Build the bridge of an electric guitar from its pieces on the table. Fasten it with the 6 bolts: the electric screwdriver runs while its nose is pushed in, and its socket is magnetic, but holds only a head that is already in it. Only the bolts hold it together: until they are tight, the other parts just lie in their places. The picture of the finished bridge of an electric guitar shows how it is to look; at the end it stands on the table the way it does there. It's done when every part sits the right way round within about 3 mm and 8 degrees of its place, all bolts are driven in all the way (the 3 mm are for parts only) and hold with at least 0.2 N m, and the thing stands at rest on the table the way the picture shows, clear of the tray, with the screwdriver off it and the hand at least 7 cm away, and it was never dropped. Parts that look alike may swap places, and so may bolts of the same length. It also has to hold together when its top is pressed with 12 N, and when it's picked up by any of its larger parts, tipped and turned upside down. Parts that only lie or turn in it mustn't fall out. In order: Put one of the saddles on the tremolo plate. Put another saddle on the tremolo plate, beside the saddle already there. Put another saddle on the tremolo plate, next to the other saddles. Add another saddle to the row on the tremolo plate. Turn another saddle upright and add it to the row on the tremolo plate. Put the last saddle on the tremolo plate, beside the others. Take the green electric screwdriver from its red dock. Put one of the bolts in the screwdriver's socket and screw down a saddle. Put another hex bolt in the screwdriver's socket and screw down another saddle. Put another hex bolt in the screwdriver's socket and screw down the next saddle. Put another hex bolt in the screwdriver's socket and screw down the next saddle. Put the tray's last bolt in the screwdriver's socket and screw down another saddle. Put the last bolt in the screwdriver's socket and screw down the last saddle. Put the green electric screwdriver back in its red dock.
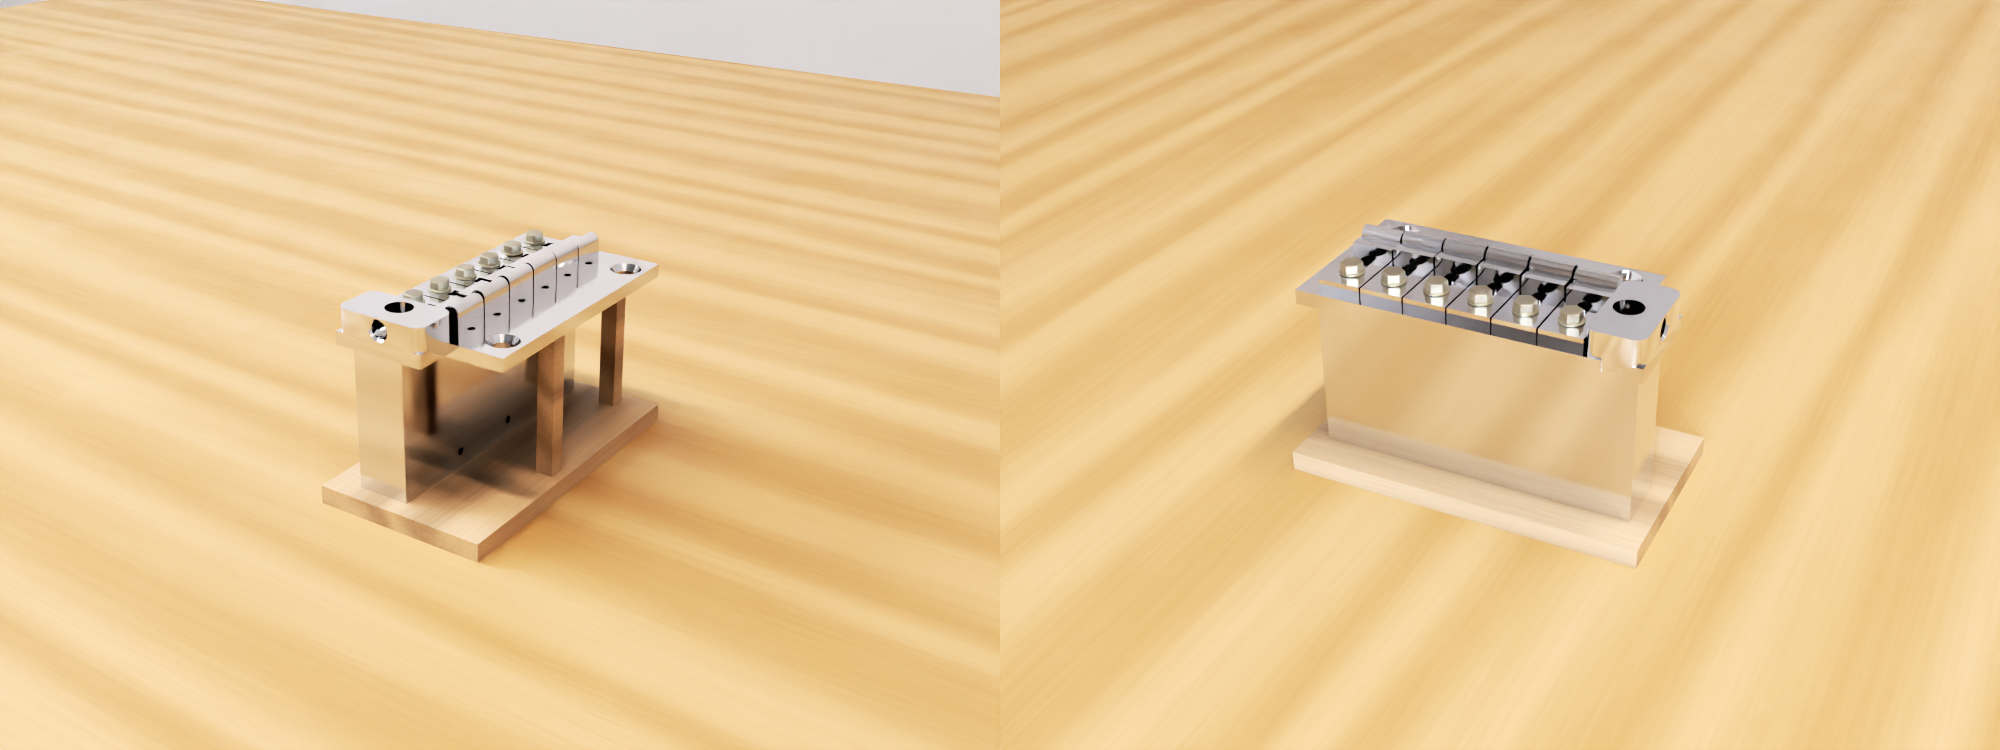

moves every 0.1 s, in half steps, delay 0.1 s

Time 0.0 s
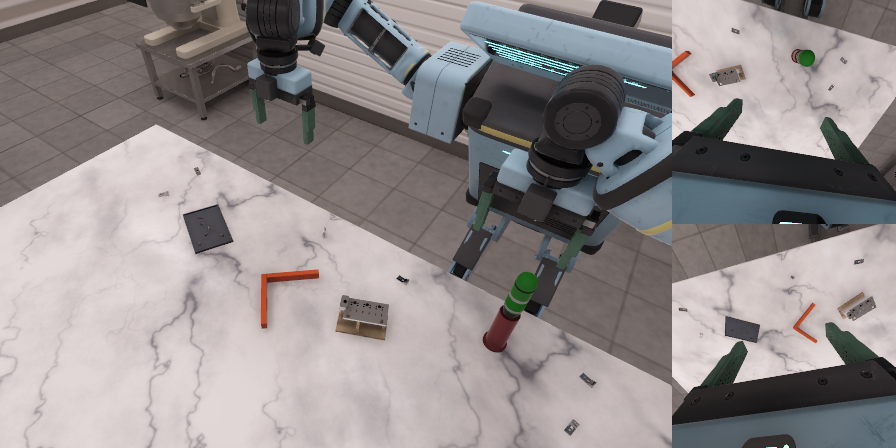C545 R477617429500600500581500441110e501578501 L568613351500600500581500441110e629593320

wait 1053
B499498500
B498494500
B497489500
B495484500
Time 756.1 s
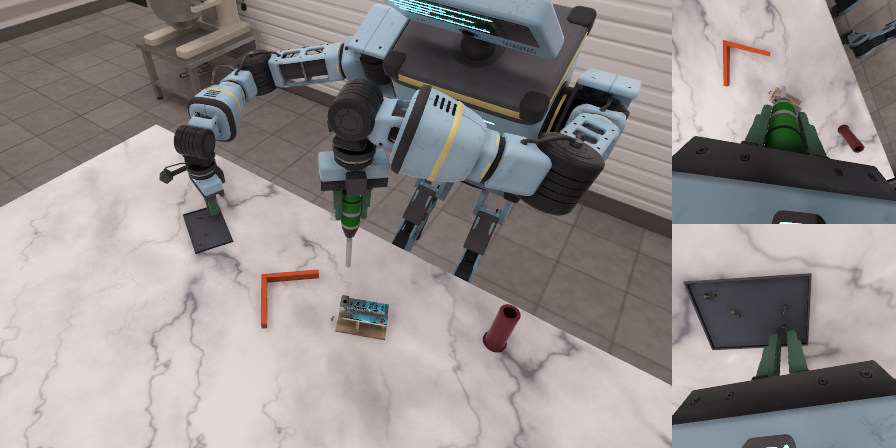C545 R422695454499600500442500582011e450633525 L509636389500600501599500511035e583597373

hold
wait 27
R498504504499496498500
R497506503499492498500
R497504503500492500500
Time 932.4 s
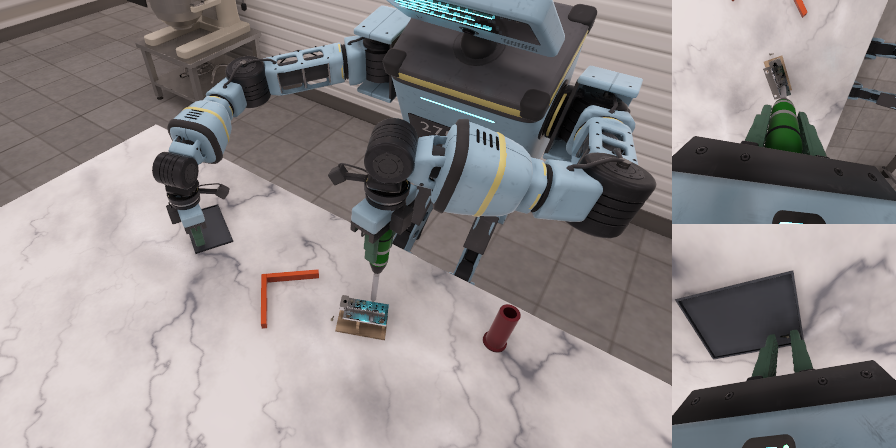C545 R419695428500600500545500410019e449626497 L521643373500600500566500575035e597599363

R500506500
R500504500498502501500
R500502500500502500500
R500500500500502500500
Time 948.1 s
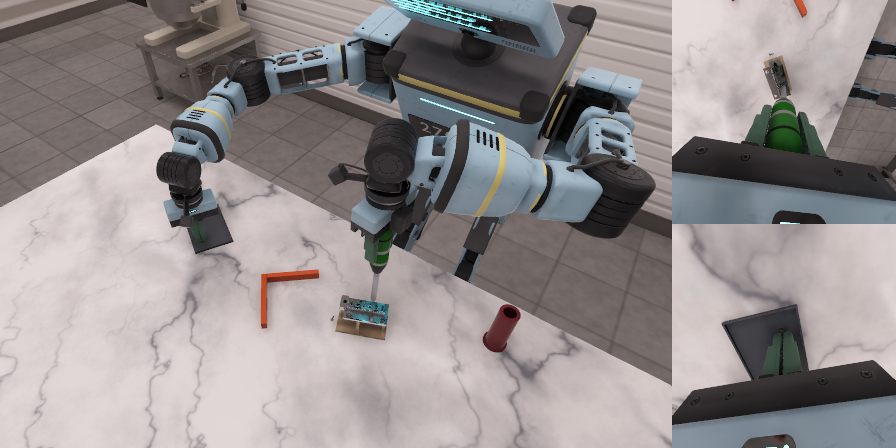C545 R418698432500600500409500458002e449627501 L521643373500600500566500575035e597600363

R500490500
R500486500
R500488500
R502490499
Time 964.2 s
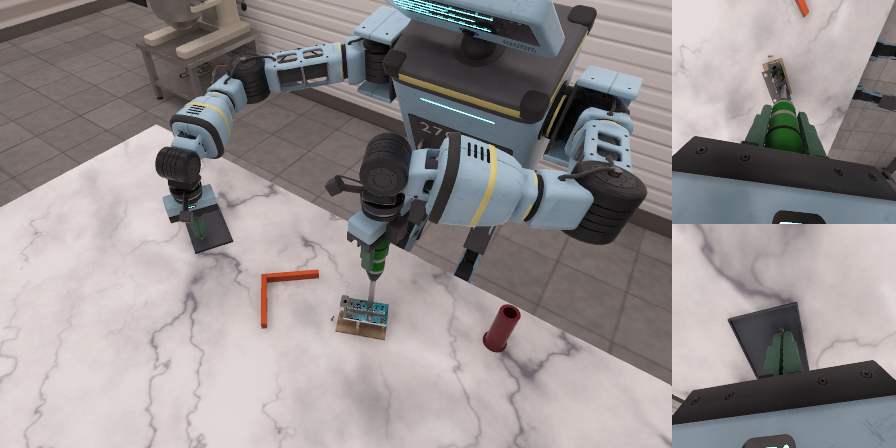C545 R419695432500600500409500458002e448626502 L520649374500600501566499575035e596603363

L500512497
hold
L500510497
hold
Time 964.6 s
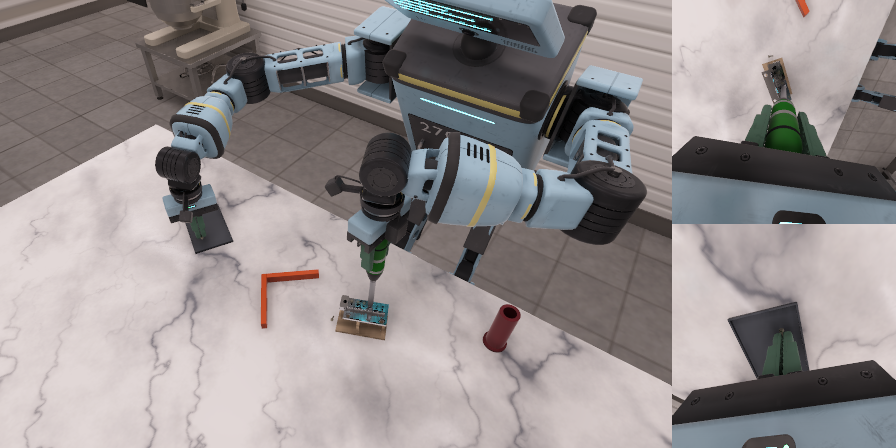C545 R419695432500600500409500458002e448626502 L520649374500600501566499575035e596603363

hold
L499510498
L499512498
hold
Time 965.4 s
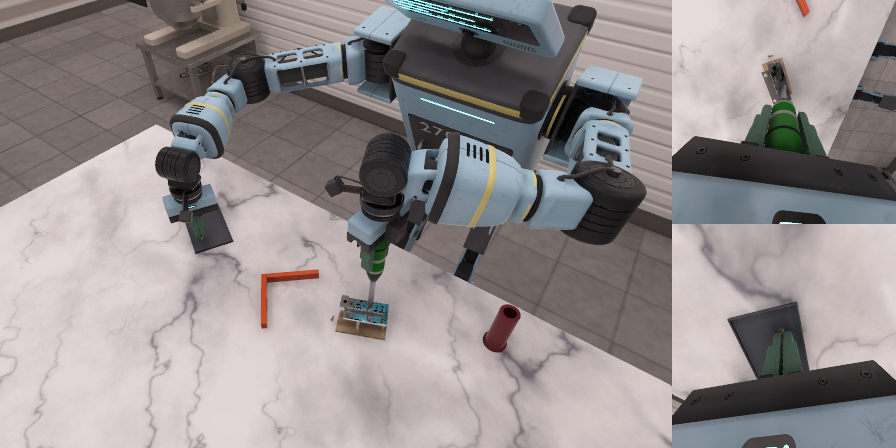C545 R419695432500600500409500458002e448626502 L520649374500600501566499575035e596603363

hold
hold
hold
hold
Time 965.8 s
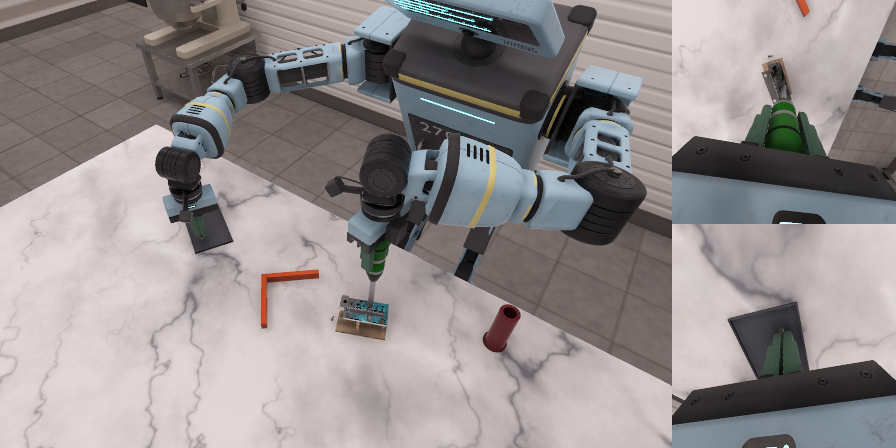C545 R419695432500600500409500458002e448626502 L520650374500600501566499575035e596603363

hold
hold
hold
Le492558496
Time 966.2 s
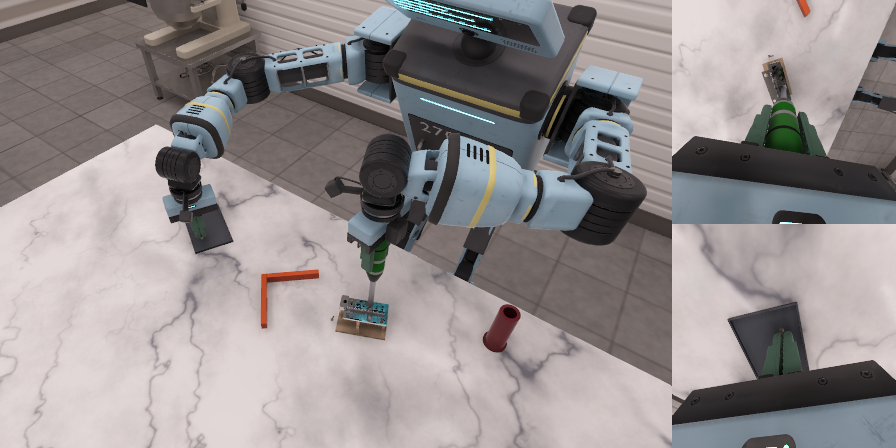C545 R419695432500600500409500458002e448626502 L520650374500600501566499575035e596603363

hold
hold
hold
hold
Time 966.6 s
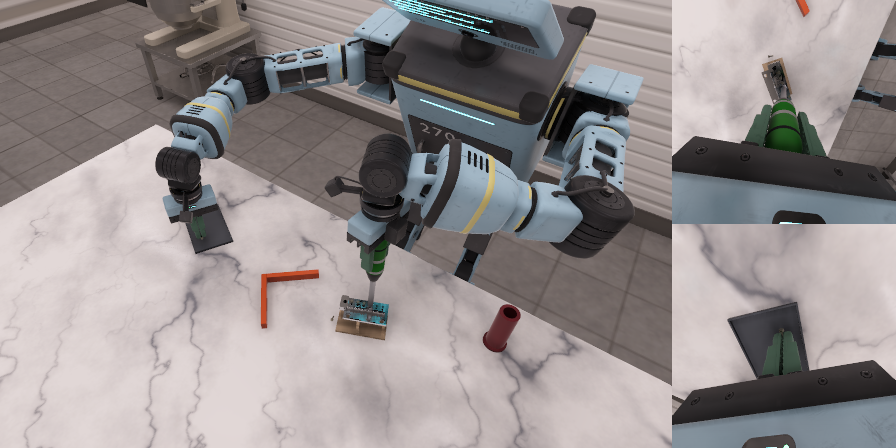C545 R419695432500600500409500458002e448626502 L520650374500600501566499575035e595610363

hold
hold
hold
hold
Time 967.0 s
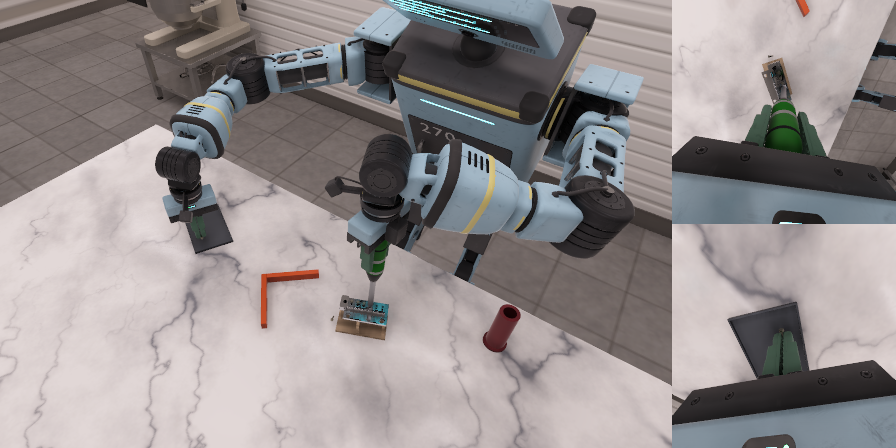C545 R419695432500600500409500458002e448626502 L520650374500600501566499575035e595610363

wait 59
R499498498 L499508498
R500494497 L499506498
R509488495496500498500 L500502497
R525484490489498493500 L500496497
R543480483483498488500 L500488497
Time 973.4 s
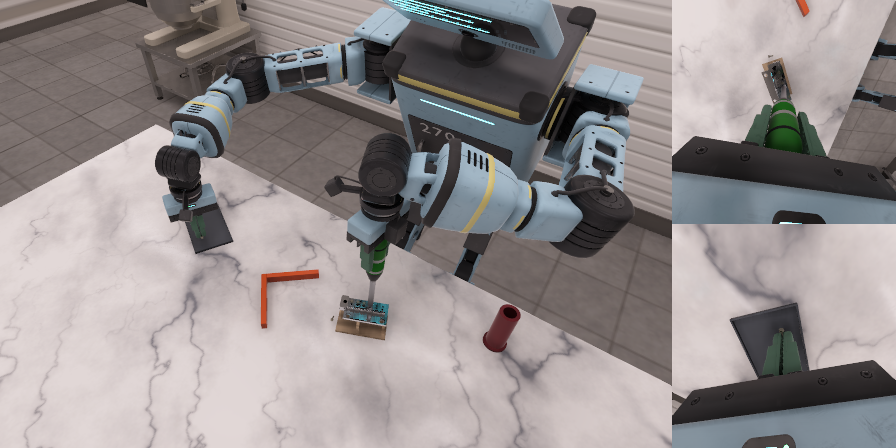C545 R420694431501600499409500458002e448626502 L520649374500600501566499575035e595610363

R566480474475496482500 L499478498e503472503
R584480467468496477500 L497464503498506501500e499458506
R592484461461496475500 L493462514498518501500
R596490460460494473500 L485472526500534500500
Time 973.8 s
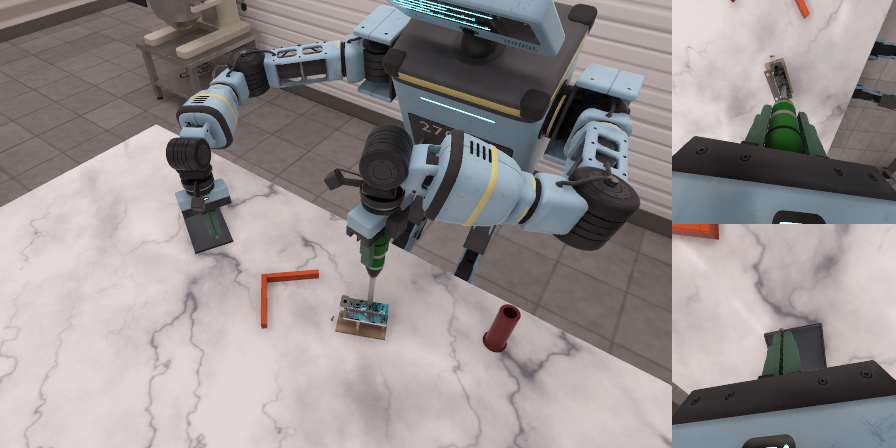C545 R433689426512597481411503455002e448625509 L520644373499600500568500574035e595605363

R598488461460494473500 L472470536500550500500
R599492466461496475500 L467476545500560500500
R596490465460496476500e505518532 L465478552500564500500e461470532
R597488464458496475500 L467480548500558500500
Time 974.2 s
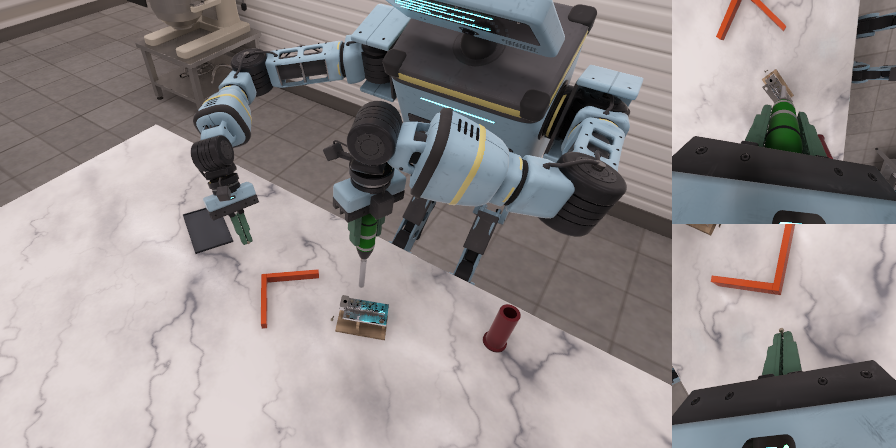C545 R453687418530584456413505451002e449630518 L515639381499600500588500547035e589602367

R600488461458496475500 L474484537500546500500
R602486457458498477500 L483490524500532500500
R604484456458498477500 L493494511500516500500
R605482458458496477500e514548491
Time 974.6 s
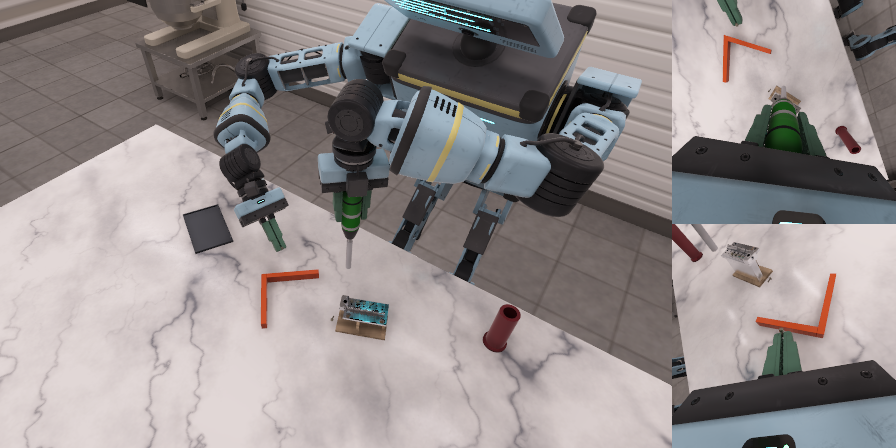C545 R472684411543564437415505447002e450636521 L509636389500600500599500515035e583598373

R602480457458498477500
R595480458462498479500
R581484460470498483500
R566486461477500488500
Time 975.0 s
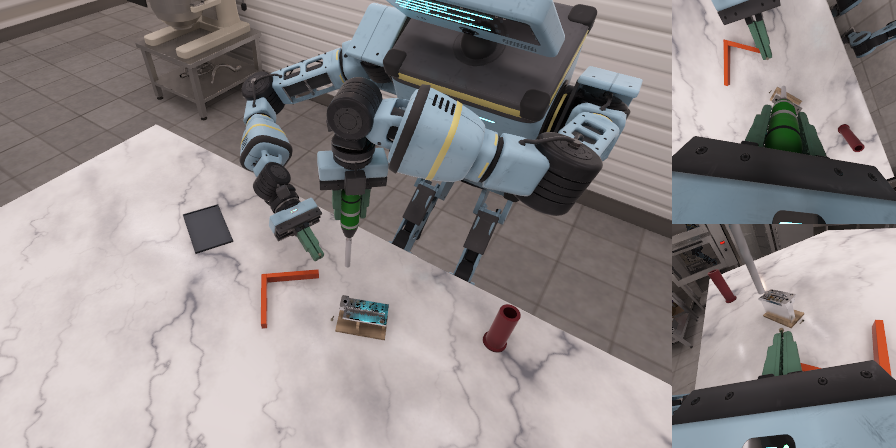C545 R494680401553534422417502445002e454649518 L509636389500600500599500511035e583598373

R550488467486500493500
R535490474495500497500
R520494481
R511500488
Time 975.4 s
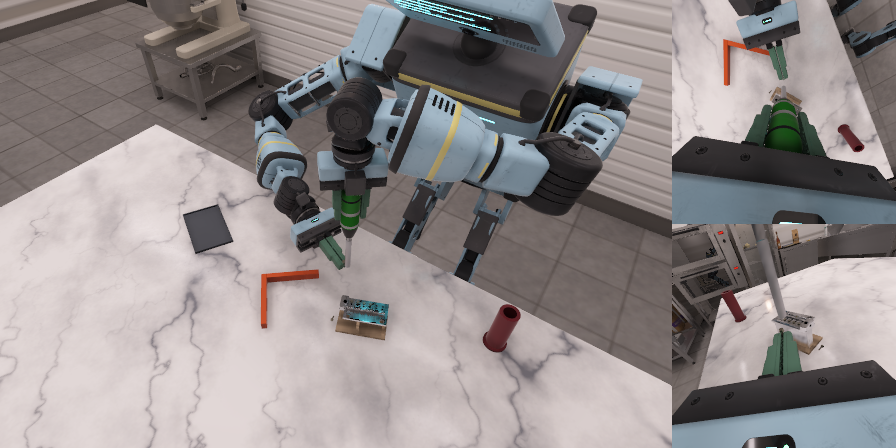C545 R508677393555519419417501444002e458657511 L509636389500600500599500511035e583598373

hold
hold
hold
hold
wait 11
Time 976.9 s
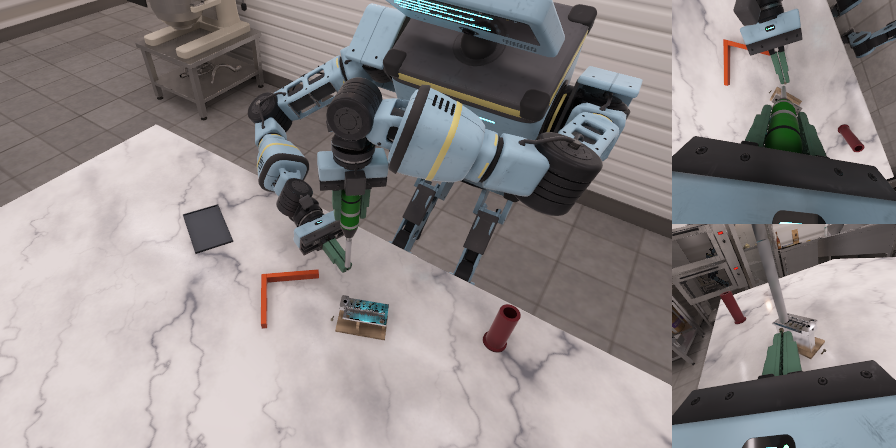C545 R509677391555519419417501444002e458657509 L509636389500600500599500511035e583598373

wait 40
R501498494
R500498490
R500496487
R498496488
hold
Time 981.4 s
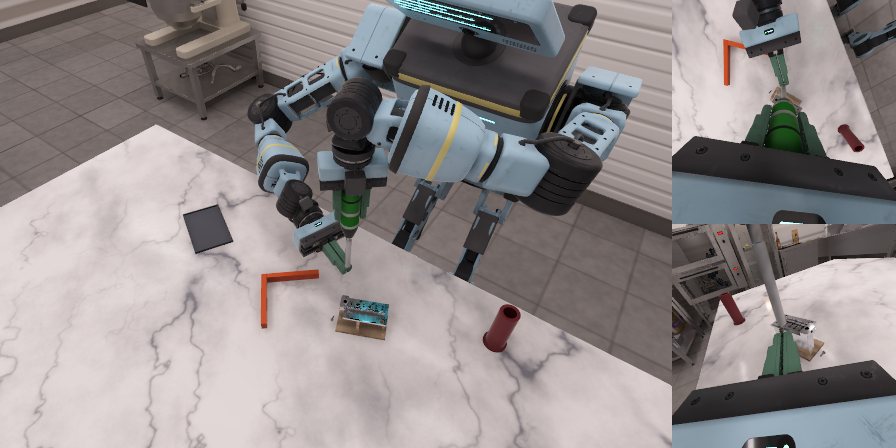C545 R509677389555519419417501444002e458657508 L509636389500600500599500511035e583598373

R500498500
hold
hold
hold
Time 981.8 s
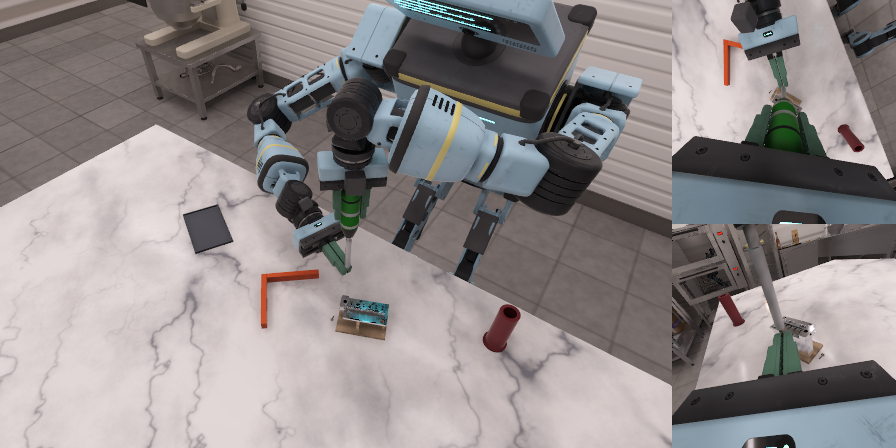C545 R509676389555519419417501444002e458656507 L509636389500600500599500511035e583598373

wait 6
R500498500
R500496500
R500496500
R500496500
R500496500 L500498500500512500500
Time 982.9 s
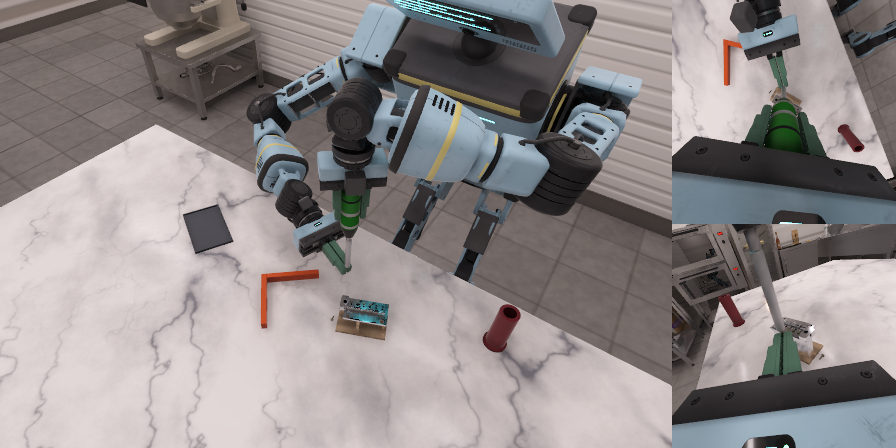C545 R509676389555519419417501444002e458656507 L509636389500600500599500511035e583598373

L502498499500536500500
L502500499500554500500
R501498502499500498500 L500500497500560500500
L500500497500562500500
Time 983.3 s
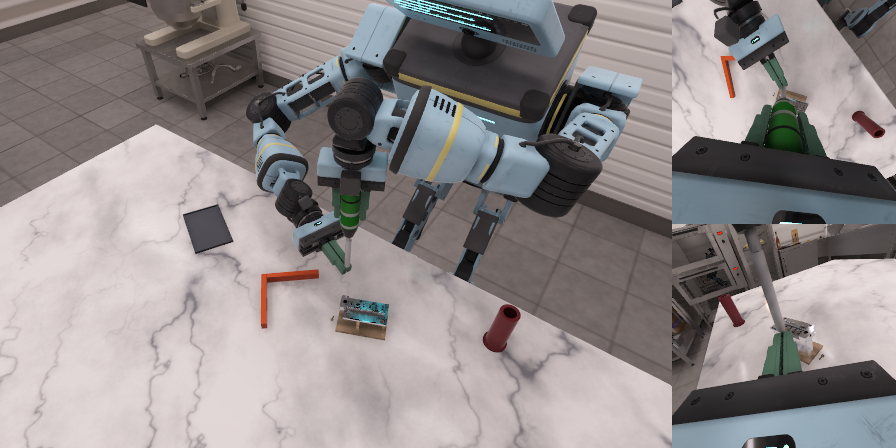C545 R509675389555519419417501444002e457655507 L509636389500600501598501482035e583598373

L502500499499562498500
L500500500497560500500
L502500499498560501500e503494500
Re497498500 L500500497498562501500e507480499
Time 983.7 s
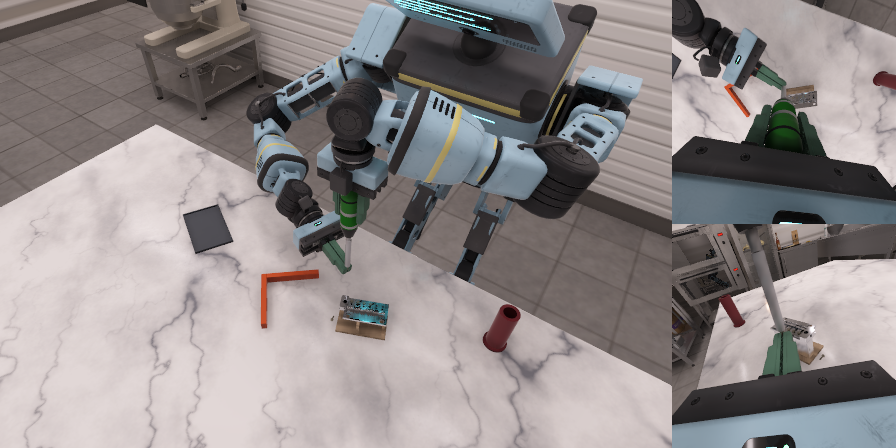C545 R509675389555519419417501444001e458656507 L509636389500600501580500440035e582599373

L502498499498562501500
L500494500497548500500
L500506500499524498500
hold
